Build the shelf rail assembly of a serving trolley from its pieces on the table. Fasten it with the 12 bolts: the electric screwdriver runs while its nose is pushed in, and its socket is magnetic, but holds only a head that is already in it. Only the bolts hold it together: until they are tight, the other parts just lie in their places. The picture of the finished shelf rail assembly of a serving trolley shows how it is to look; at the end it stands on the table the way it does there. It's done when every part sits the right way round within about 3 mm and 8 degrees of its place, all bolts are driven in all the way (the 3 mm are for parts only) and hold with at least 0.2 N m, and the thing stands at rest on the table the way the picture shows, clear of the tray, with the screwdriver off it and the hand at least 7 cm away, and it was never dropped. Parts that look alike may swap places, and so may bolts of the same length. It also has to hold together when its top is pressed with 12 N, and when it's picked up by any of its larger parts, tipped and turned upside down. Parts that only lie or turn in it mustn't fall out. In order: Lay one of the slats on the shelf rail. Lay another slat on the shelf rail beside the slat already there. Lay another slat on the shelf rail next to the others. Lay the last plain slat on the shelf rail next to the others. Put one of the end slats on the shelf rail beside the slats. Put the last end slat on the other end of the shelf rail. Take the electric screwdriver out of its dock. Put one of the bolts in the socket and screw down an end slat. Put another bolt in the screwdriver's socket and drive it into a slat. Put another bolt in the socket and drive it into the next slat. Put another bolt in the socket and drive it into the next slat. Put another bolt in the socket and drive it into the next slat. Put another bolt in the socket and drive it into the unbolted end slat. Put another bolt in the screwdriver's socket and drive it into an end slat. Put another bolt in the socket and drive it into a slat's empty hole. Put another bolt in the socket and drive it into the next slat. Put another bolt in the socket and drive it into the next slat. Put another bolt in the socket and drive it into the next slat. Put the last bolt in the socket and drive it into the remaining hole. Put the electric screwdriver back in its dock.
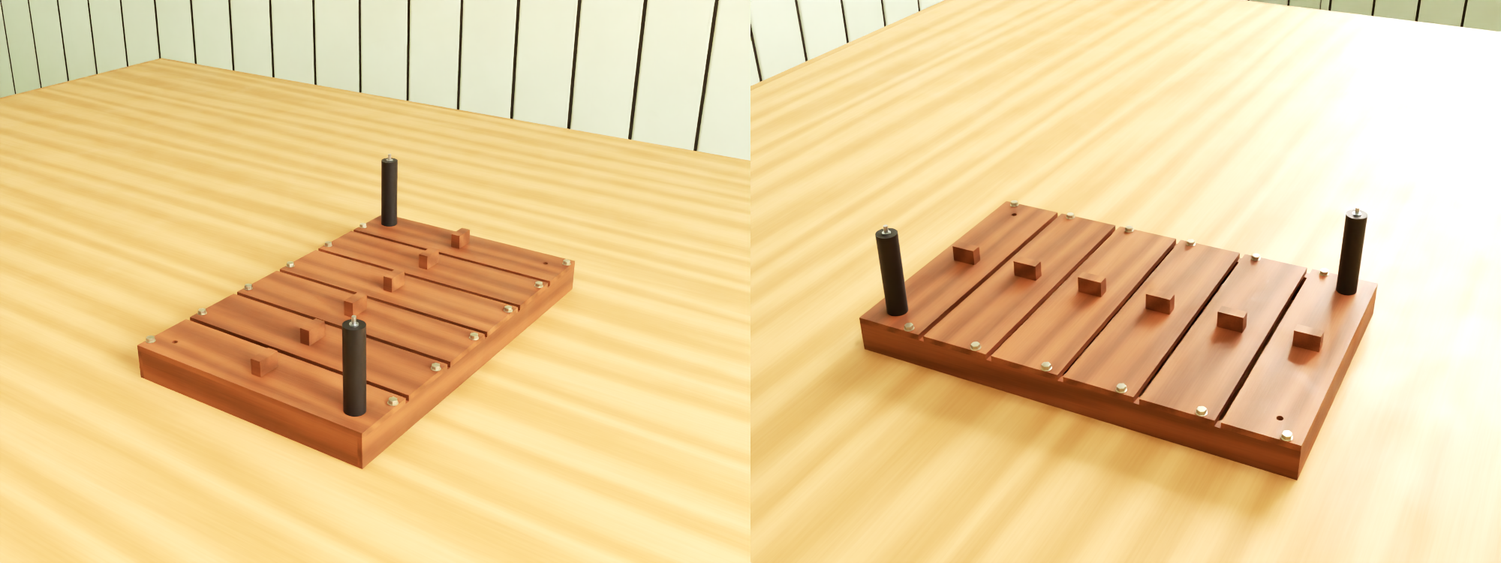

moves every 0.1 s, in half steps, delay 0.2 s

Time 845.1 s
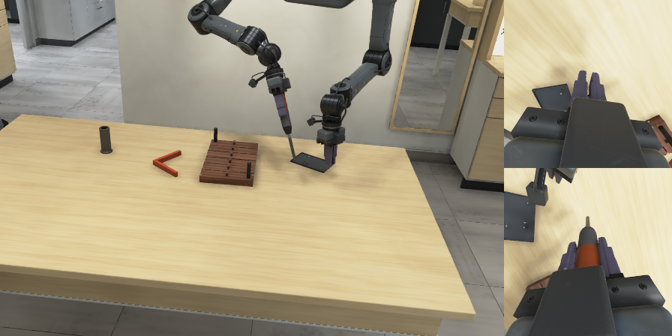C528 R537659646527588460481464409034e460597726 L583701638510599488419501441008e631625712

R437524499527436541500e531440418 L502542572482498488500
R447528496526442531500e533430420 L502532550487498491500
R453528495523450524500e534438432 L501522530493498495500
R464524498518464516500e533456452 L500512514
R480516500511478511500e525472469 L498502504
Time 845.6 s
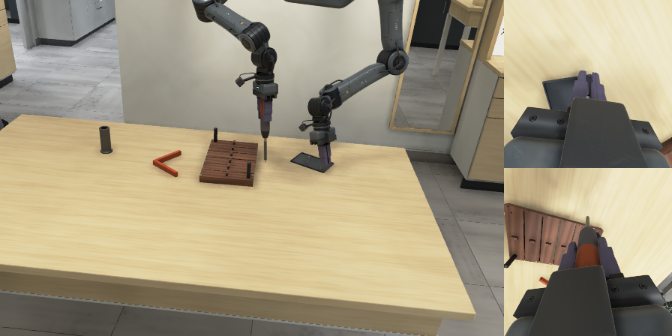C528 R521665647506599492545490411034e466580704 L584711657521594473421500439008e644623708

R492506499505490505500
hold
R498498500
hold
L500500498
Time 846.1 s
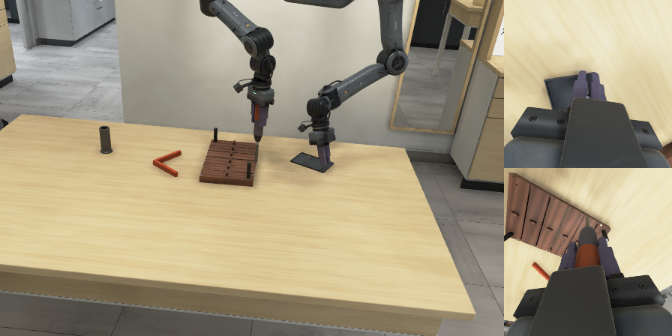C528 R517669647500600500558500418034e471574697 L584712659521594473421500438008e644623708

hold
hold
hold
hold
hold
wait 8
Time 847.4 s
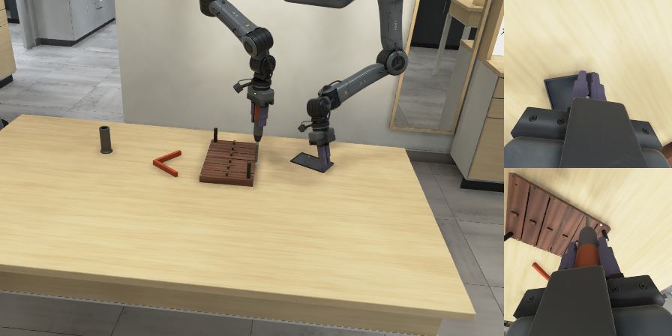C528 R517669647500600500557500418034e471574697 L584712658521594473421500438008e644623708

hold
hold
hold
hold
hold
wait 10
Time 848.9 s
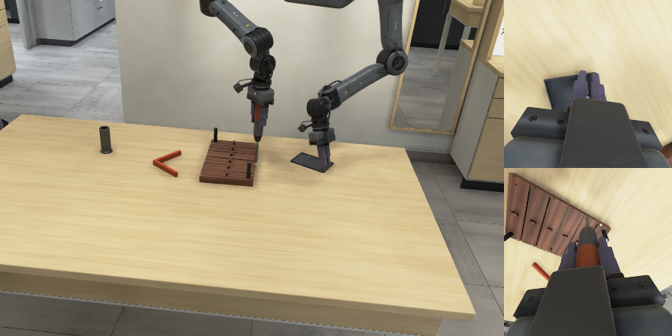C528 R517669647500600500557500418034e471574697 L584712658521594473421500438008e644623708

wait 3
R498498500
R496500500
R496506498
R494510497
R494510497
R496512498
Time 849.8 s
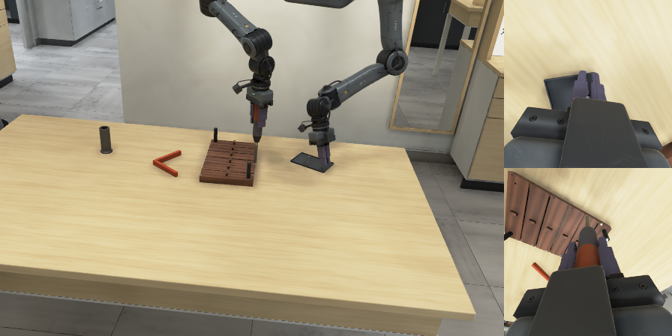C528 R516670646500600500557500418034e471574697 L584712658521594473421500438008e644623708

R498510500
R498506500
R498504500
hold
R500498498
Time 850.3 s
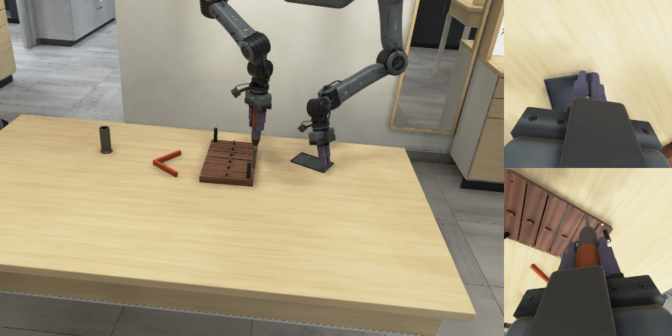C528 R515673646500600500558500418034e471575698 L584712658521594473421500438008e644623708

hold
hold
hold
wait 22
R500498500 L500502500498500500500
R500500500 L500506500496502498500
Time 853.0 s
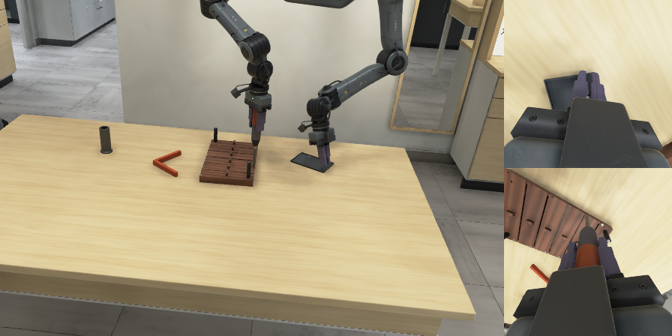C528 R515673646500600500557500418034e471576698 L584712658521594473421500438008e644623708

R500502500 L500512498496502496500
R500504500 L500516498493502495500
R500506500 L500518498493504495500
R500506500 L500518498493504495500
R500506500 L500514500
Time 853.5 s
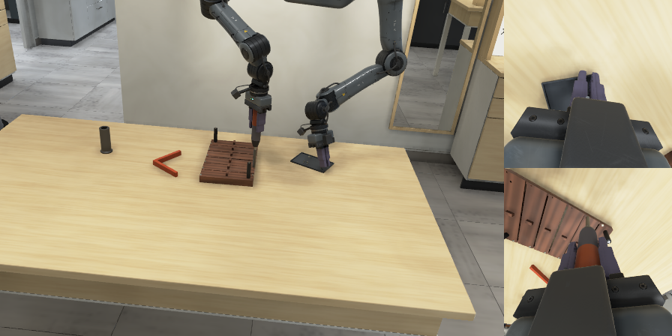C528 R515674646500600500557500418034e472576698 L584715658524592468420500440008e642623706

R500508500 L498508500
R500508502 L500504500
hold
R498506500
R498506500
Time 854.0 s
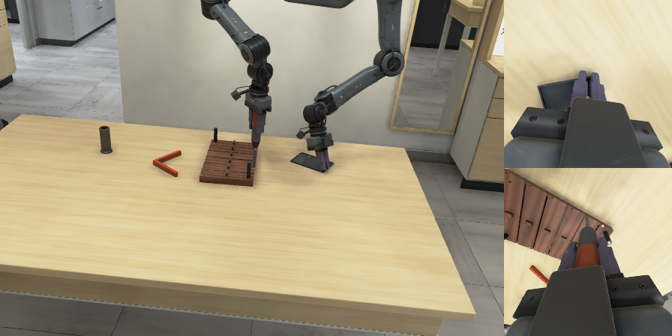C528 R515675646500600500557500418034e472576698 L584718658525591466419500441008e640623705

L500502500500500500492
R500506502
hold
hold
R500506500
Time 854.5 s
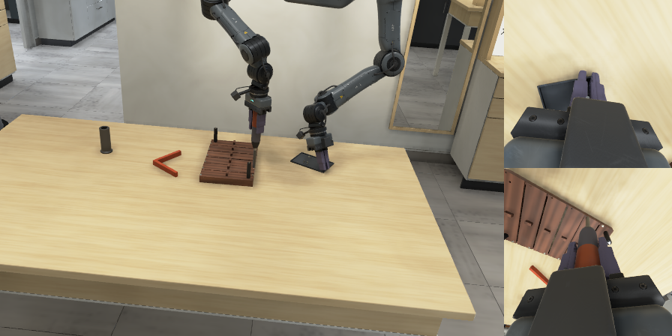C528 R515675646500600500557500418034e472577698 L584718658525591466419500441002e640623705

hold
hold
hold
R498506500
hold
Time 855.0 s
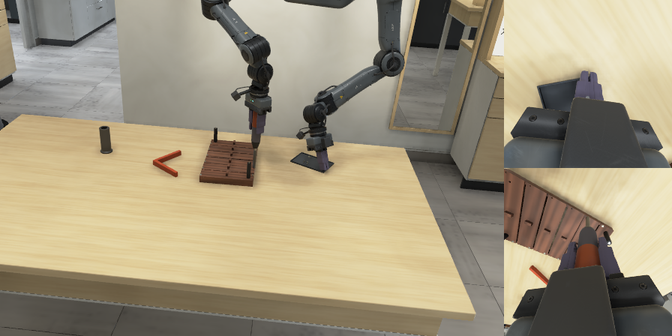C528 R515675646500600500557500418034e473577698 L584718658525591466419500441002e640623705

hold
R500506502
hold
R500506500
hold
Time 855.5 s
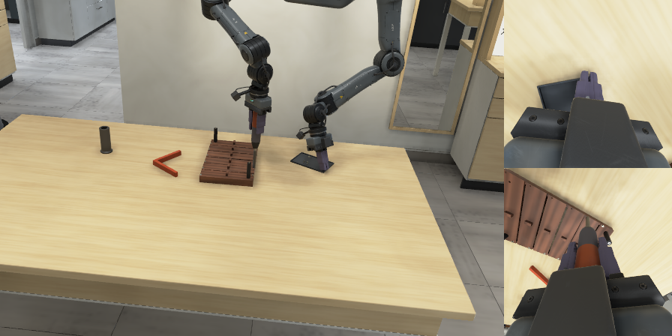C528 R515675646500600500557500418034e473577698 L584718658525591466419500441002e640623705

R498506500
hold
R498506502
hold
R500506502
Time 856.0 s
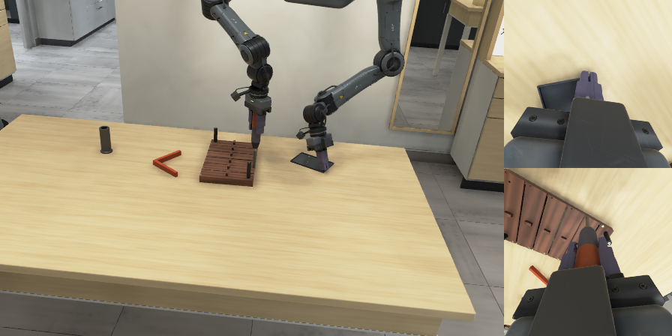C528 R515676646500600500558500418034e473577698 L584718658525591466419500441002e640623705

hold
R500508500
hold
hold
hold
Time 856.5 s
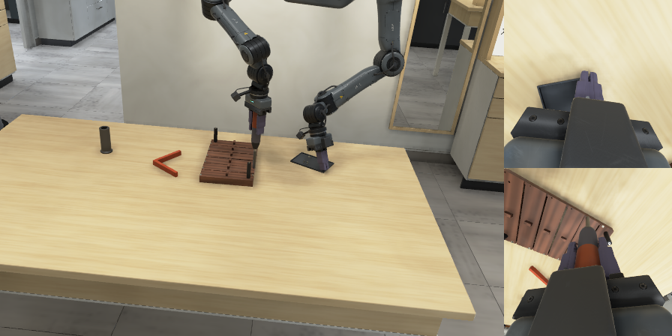C528 R515676646500600500557500418034e473577698 L584718658525591466419500441002e640623705

hold
hold
R500506502
hold
R500506502498500500500
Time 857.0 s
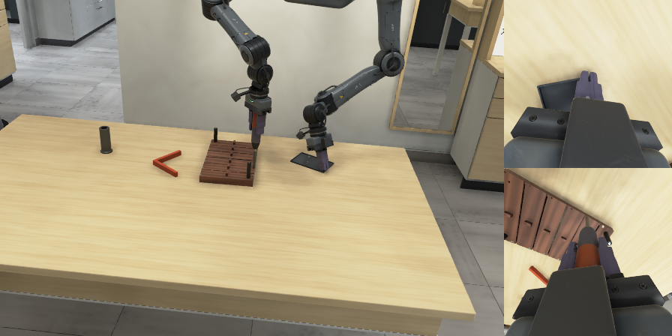C528 R515676646500600500558500418034e473577698 L584718658525591466419500441002e640623705

hold
hold
hold
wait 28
L502498500
L502492500
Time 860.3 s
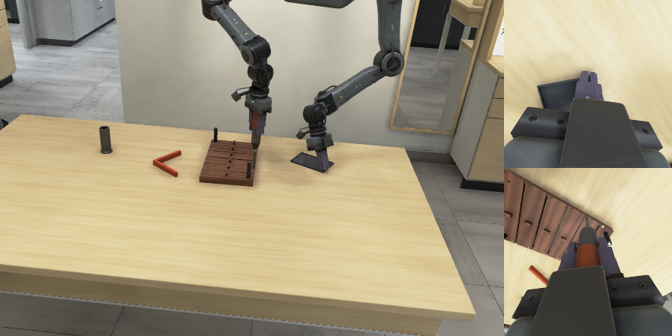C528 R515676646500600500558500418034e473577698 L584718658525591466419500441002e640623705

R498502500 L502484496
R498500502498500498500 L502468484502500502500
R496498504496500496500 L500454468506500503500
R491498511491500495500 L498448446511502505500
R488498516487500491500 L495446426513502509500
